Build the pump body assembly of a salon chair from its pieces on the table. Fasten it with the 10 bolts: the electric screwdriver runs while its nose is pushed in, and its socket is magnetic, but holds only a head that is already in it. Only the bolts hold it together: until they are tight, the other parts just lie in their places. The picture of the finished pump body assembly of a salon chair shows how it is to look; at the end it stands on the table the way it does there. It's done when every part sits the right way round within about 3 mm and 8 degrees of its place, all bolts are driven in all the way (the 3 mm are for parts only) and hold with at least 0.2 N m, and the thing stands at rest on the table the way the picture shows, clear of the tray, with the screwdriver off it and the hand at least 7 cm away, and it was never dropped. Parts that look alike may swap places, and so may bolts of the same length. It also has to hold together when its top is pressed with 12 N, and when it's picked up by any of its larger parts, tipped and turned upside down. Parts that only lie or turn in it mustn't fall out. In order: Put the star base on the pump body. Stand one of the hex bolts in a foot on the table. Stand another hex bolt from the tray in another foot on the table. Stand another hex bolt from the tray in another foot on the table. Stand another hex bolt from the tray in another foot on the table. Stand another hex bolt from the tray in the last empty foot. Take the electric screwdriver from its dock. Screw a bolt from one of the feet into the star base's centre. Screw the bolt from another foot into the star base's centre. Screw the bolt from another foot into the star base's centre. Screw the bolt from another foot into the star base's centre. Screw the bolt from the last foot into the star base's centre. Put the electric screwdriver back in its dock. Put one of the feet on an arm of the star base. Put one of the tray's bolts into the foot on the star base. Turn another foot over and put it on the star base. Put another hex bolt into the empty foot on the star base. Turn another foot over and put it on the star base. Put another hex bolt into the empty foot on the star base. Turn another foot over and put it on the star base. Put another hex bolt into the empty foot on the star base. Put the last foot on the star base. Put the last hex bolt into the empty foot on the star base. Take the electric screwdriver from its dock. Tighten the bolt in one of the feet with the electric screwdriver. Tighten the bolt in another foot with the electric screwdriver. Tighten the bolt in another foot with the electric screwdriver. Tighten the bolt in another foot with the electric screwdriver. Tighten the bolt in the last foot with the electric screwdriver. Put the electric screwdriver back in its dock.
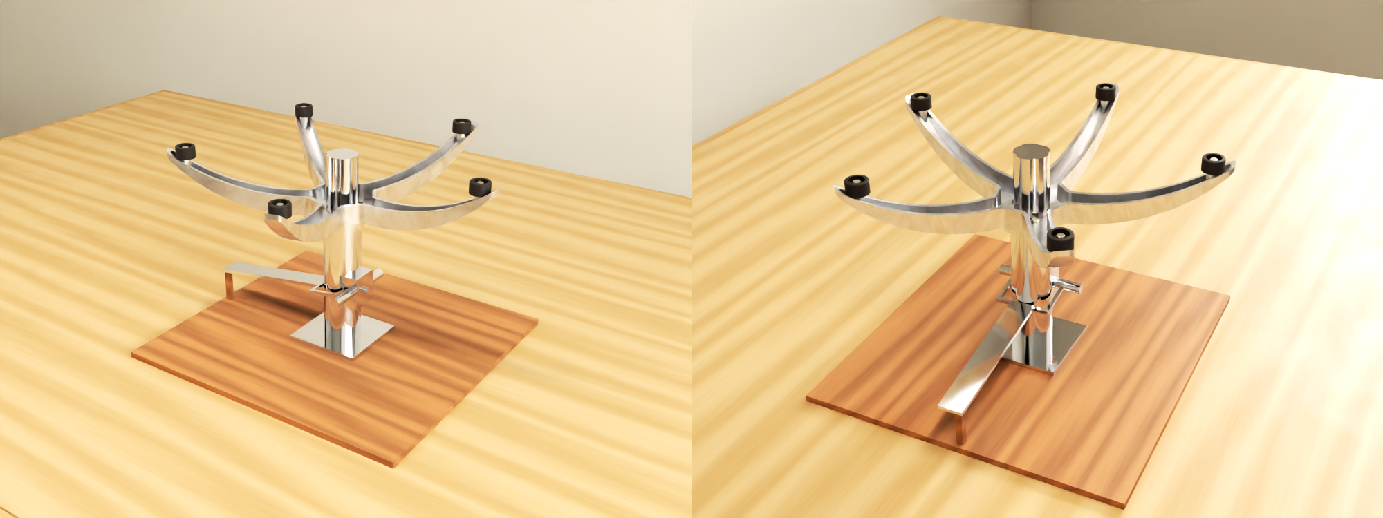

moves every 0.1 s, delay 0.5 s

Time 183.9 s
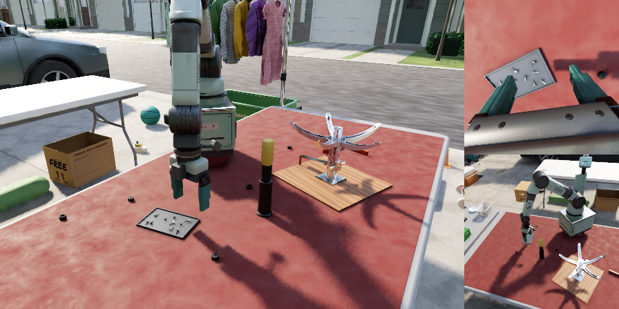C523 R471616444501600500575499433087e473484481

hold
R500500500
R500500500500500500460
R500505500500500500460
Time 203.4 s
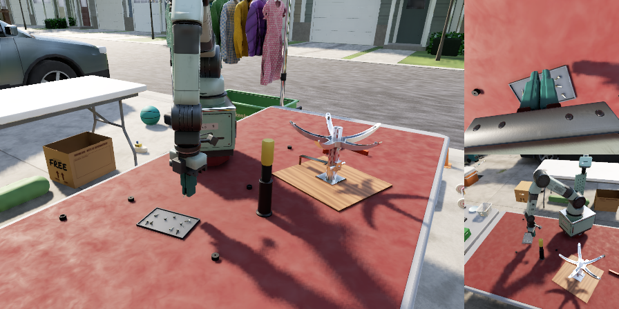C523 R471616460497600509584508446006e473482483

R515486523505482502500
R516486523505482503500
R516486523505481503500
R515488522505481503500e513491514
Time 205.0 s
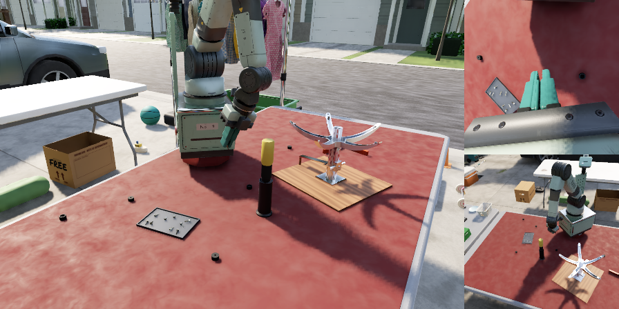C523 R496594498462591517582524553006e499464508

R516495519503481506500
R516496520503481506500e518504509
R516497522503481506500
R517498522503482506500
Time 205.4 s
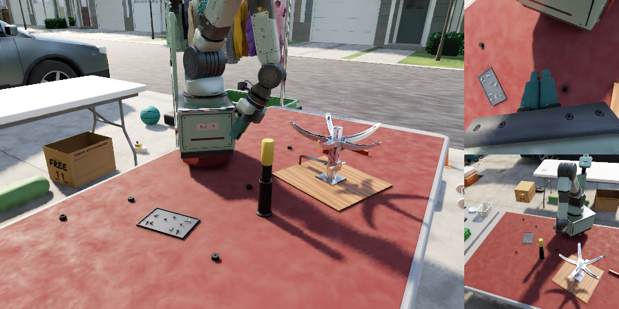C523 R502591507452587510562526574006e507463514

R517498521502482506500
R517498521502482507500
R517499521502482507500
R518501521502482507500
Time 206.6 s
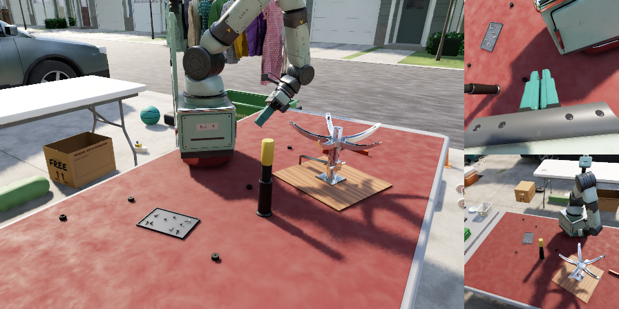C523 R524589533436571470482524595006e533471532

R519507521498482507500
R520508521497482507500
R521509521497481508500
R521510521497482507500
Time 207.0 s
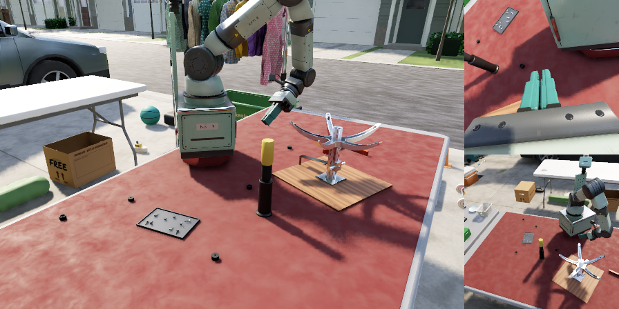C523 R531590542440564453456522587006e543479540

R521510522497482507500
R522512523496482507500e513529530
R522513523496482507500
R522514523495482506500
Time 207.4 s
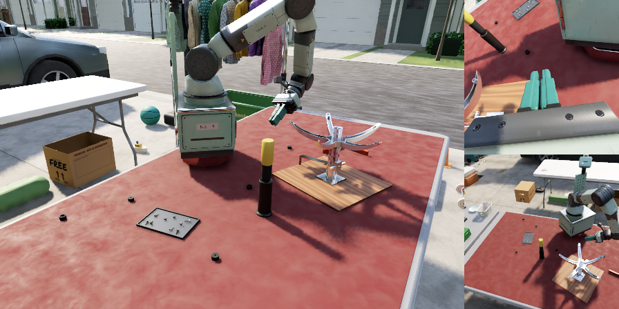C523 R540593551448556436433519572006e552488552

R523514523495482506500
R524515525494481506500
R524515525494482506500
R523518525494482506500
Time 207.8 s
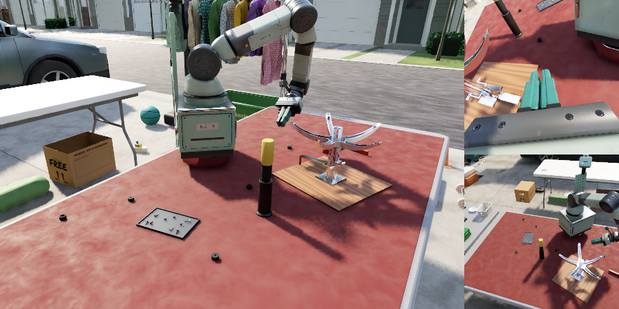C523 R548598561461548421415514551006e557499565

R523520524494482505500e491529541
R522522524493483505500e487529544
R521522522494484504500e484527542
R517524516496488503500
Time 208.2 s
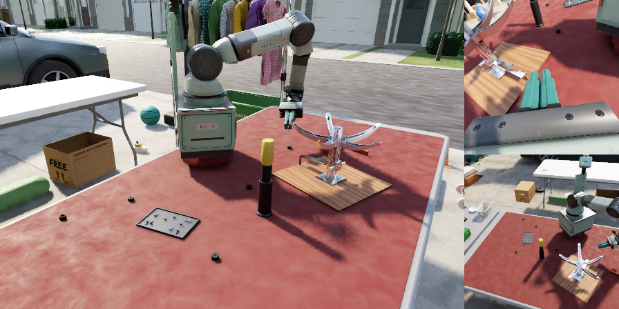C523 R558604571479538410404509526006e560511579

R512524511497491502500
R507522506
R503517503
R501512501500499500500
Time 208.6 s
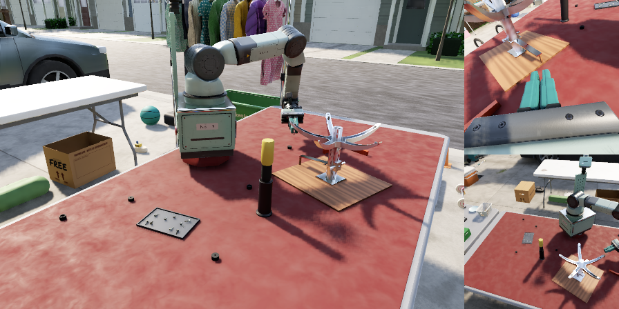C523 R567612581498528404400502503006e556524595

R500507500
R500504500
hold
hold
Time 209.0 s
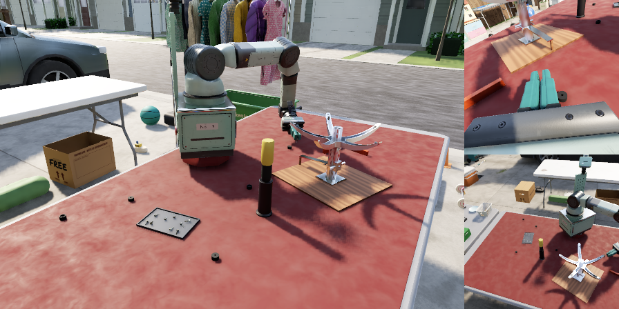C523 R571621585508524403400500492006e553535604

hold
hold
hold
hold
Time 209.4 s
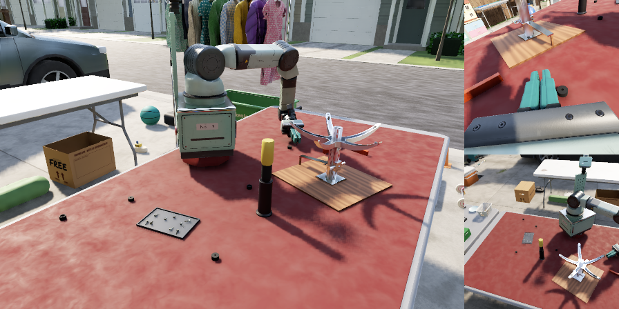C523 R571624585509524403400500491006e552539605

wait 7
R498500500
R497500500
R495499500
R495499500
R494500500
R494500500
R494500500
R494500500
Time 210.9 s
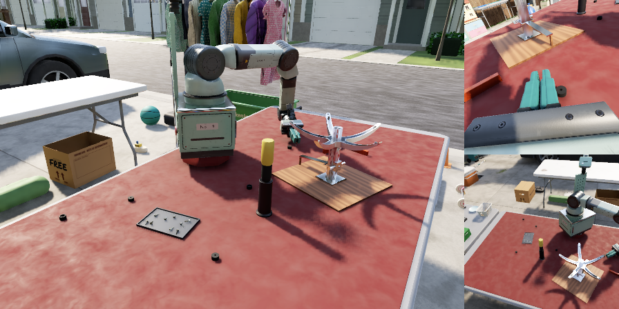C523 R571624585509524403400500491006e552538605

R494500500
R495500500
R495500499
R494500499
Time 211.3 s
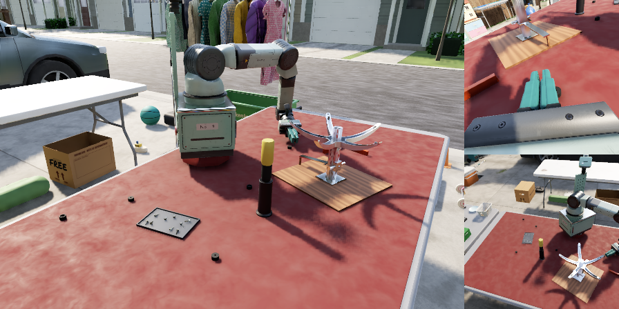C523 R568624585509524403400500491006e552538606

R495500500
R496500500
R497501500
R498502500
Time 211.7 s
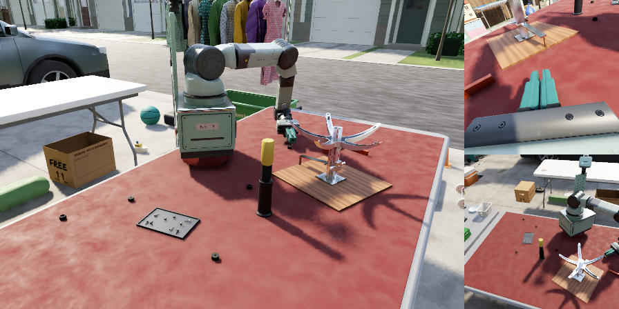C523 R566624585509524403400500491006e552537606

R499503500
R500503500
R500503500
R500503500
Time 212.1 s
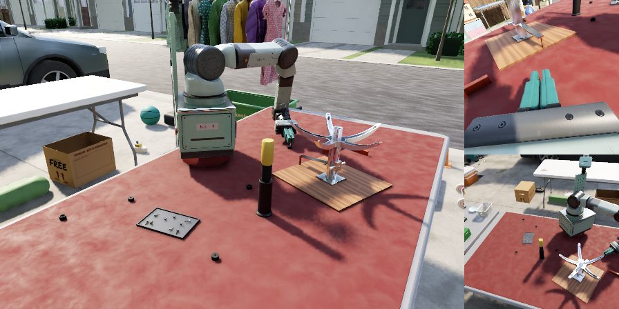C523 R564624585509524403400500491006e551537606

R500504500
R500504500
R500503500
hold
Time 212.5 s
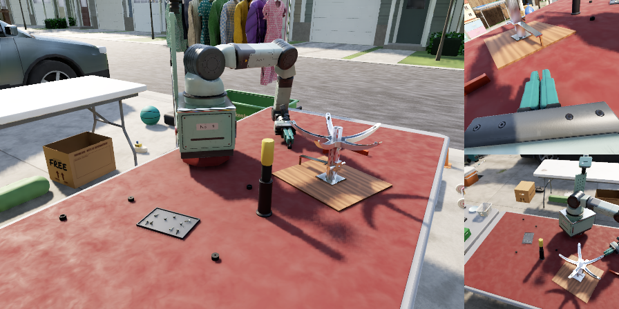C523 R564625585509524403400500491006e551537607

R500501500
hold
hold
hold
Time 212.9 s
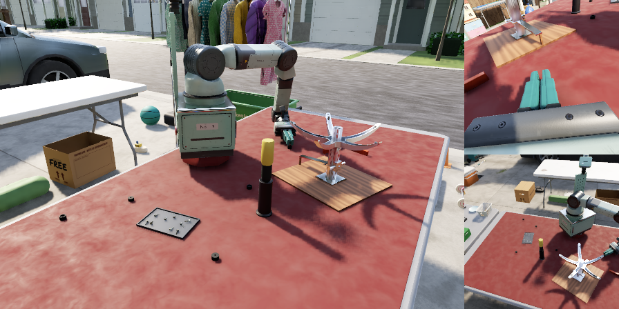C523 R564627585509524403400500491006e551539607

hold
hold
R500500500500500500514
R500500500500500500508
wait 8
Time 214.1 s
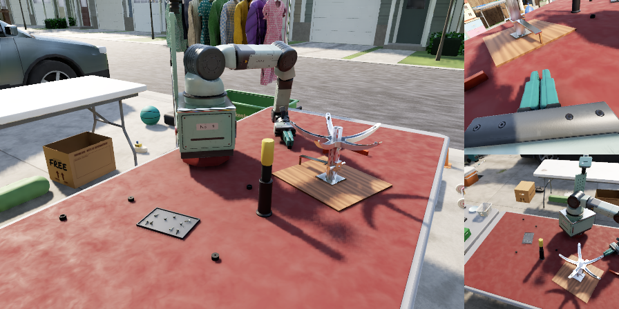C523 R564627585509524403400500491006e551539607

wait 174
R500498500
R500494501
R500487501
R499480500
R499472499500500500520
R501465500e501469493
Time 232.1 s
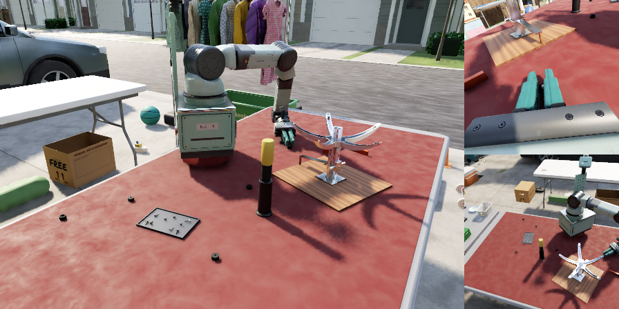C523 R564627585509524403400500491014e551539607

R502457501
R500452500e493456496
R499448500e486450500
R500447499
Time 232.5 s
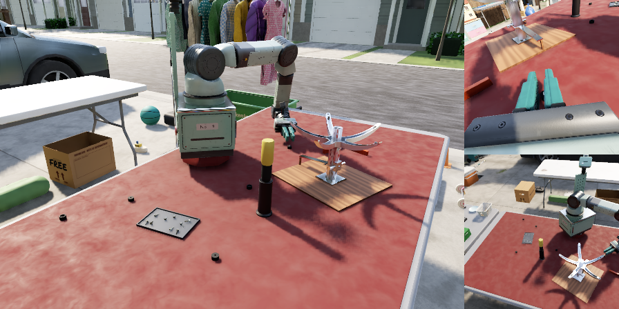C523 R563621585509524403400500491014e551534607

R501447499
R500446500e483455492
R501447498e478456494
R503450493501501501500
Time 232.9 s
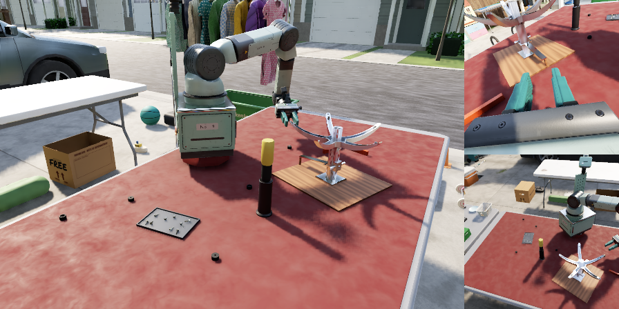C523 R563602585509525404400500491034e550519604

R508457485502501502500
R513464476503502503500
R517473467505502503500
R519481460506502504500
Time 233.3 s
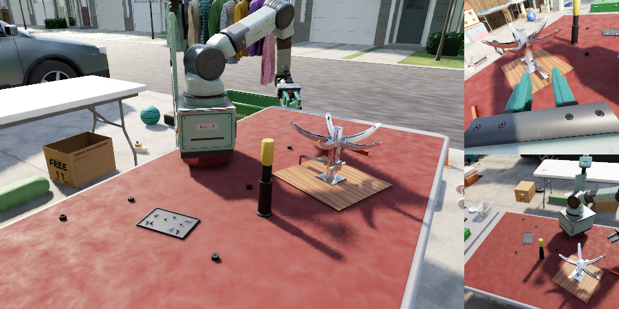C523 R564580585509525404400500491034e544499602

R519489457507502504500
R518494454507502504500
R517498451507502505500
R515501450507501505500
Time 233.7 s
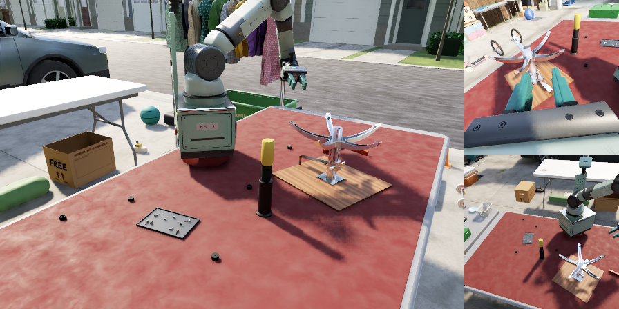C523 R568563577506529404400497492034e537483594

R513501449507501505500
R510502447508501505500
R506502448508501504500
R504502449508500504500
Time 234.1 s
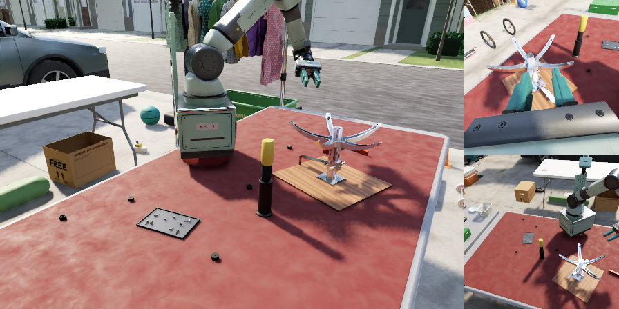C523 R576559559501538408401491495034e536474580

R501502448508500505500
R496503449507500505500e491493469
R493502449507500504500
R491502449508500504500
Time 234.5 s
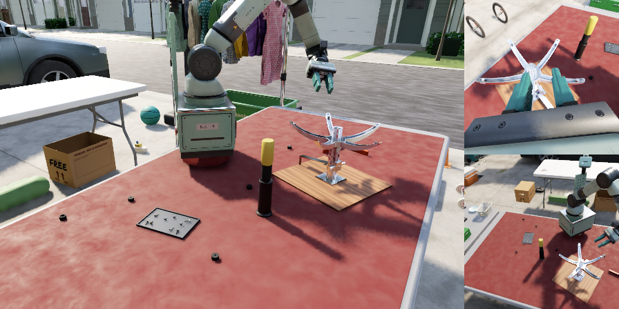C523 R581559538496548412401484496034e535470567

R490501450508500504500
R486502449508500504500
R483502450508500504500
R479502450509500504500
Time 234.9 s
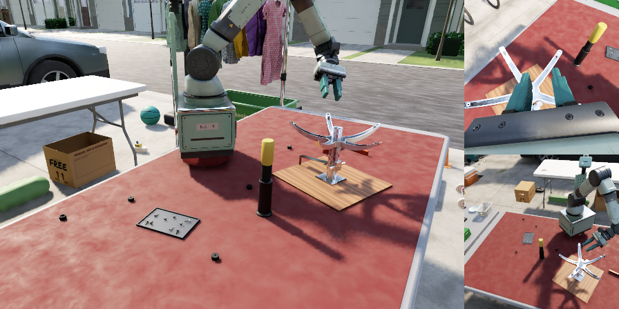C523 R581561516492556418403478494034e533467554

R477501452509500504500
R474499454509499503500
R471499455509499503500
R467501457509500503500
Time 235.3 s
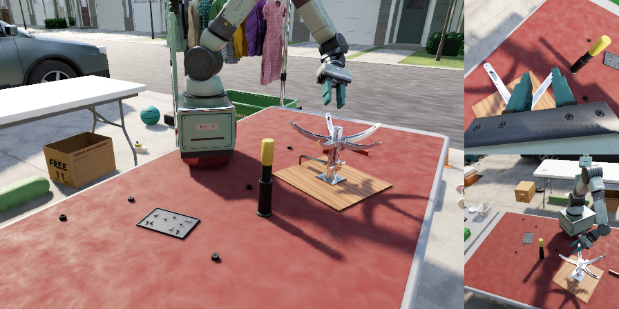C523 R576561495488565425404473491034e528464543

R465501462509500503500
R463500465509500502500
R460499467509500502500
R458498469509500502500
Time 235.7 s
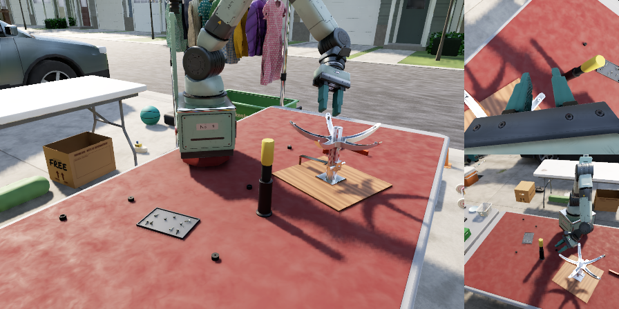C523 R567561474485573434406469487034e521462534

R456498473509500501500
R456497476510500501500
R454496479510500501500
R452496482510500500500e470496489
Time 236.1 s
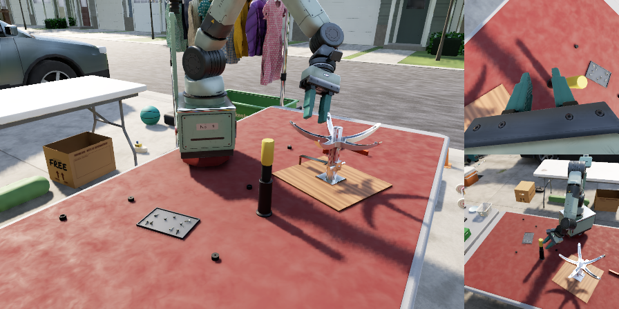C523 R552562458482581444407467483034e513460526

R450497486510501499500
R448497488510501499500
R447497490510501498500
R448497494510501497500
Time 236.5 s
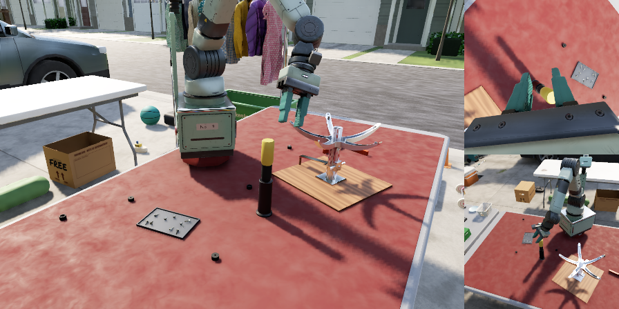C523 R534561447480587455408467478034e503458520

R448497498509501497500
R449497502509501496500
R452498505509501496500
R460499507507501496500e472500500
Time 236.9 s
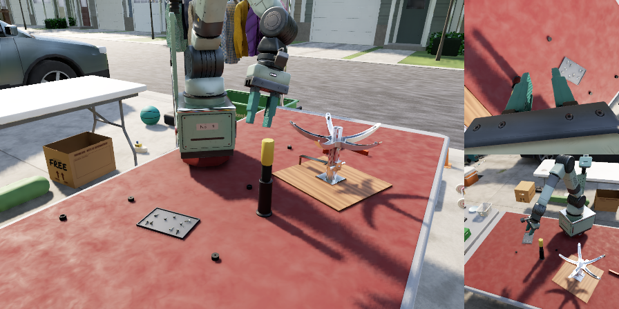C523 R513559441481593468407472475034e492457516

R465501508506502496500e463502499
R468503509506502496500e457504498
R466506510506502495500e451507498
R463509512506502495500e447510500
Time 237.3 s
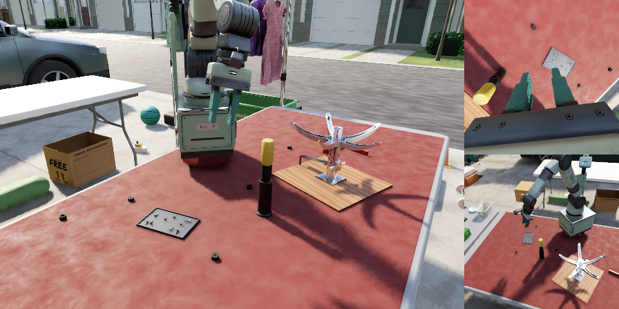C523 R491558440485597481406480473034e481456516

R465515513505502494500e451513500
R469525514505502494500e457515498
R478537511504502496500
R487546507502501498500
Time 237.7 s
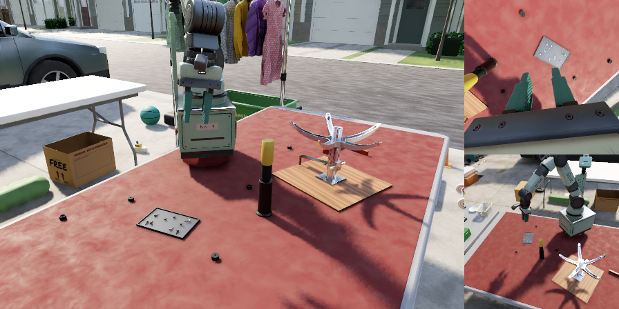C523 R476559443490599491404488473034e467456515

R494551503501500499500e484522476
R496553502
R499553500
R500554500
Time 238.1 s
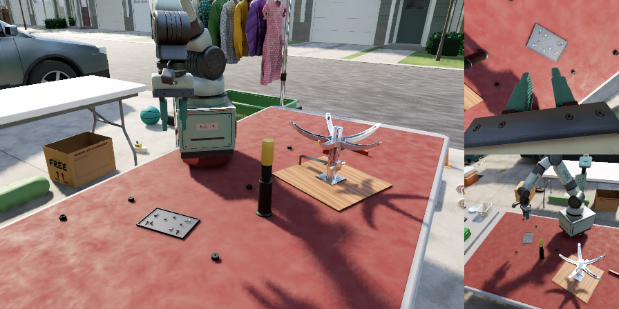C523 R463567448498600498403498476034e447461515

R500554500
R500552500
R501549499
R501546499
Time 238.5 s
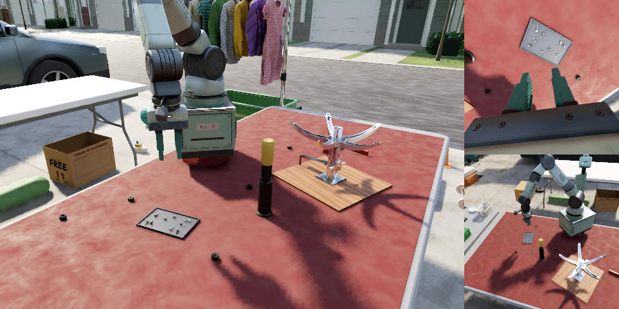C523 R460588450500600500403500476034e439470505

R500537499
R500530501
R500519501
R500511500
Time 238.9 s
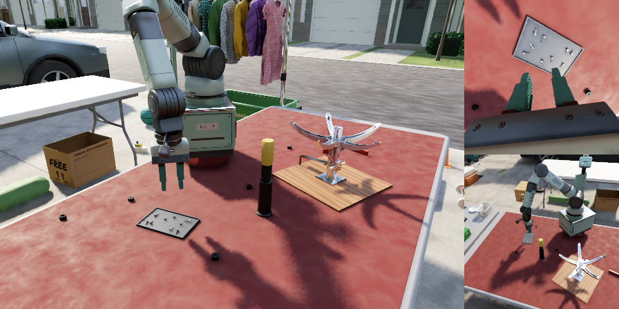C523 R460610450500600500403500476034e440482492

R499505500
hold
hold
hold
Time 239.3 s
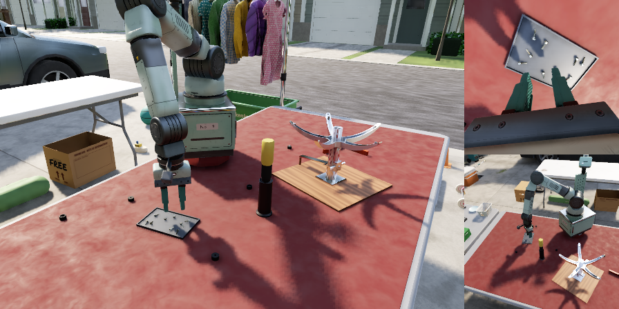C523 R461625450500600500403500476034e442493483

R500500500
hold
hold
hold
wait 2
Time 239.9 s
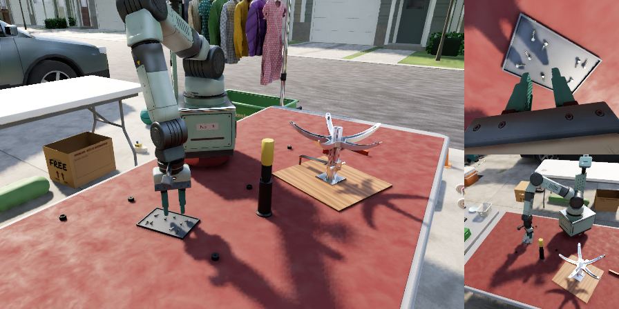C523 R461627450500600500403500476034e443495481

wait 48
R500500500500500500478
R500501500500501500500
R500503500
R500504499500502500500
R499505499500502500500
R499506499500502500500
R499506500
R500505500500501500500
R500504499
R501504499
